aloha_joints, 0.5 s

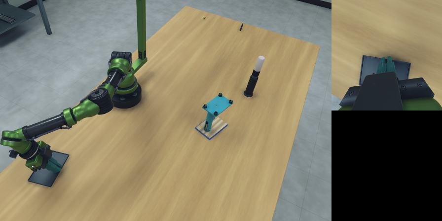R joints 63 78 -74 71 33 130 149, 16 -482 786, 35 24 -90, 56 -83 0, 6. Camera 613 -773 1724, -30 61 -74, 87 48 4
[1.096, 1.361, -1.292, 1.231, 0.584, 2.270, 2.600, 0.06]

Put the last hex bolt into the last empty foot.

[0.978, 1.194, -1.166, 1.401, 0.335, 2.376, 2.507, 0.00]
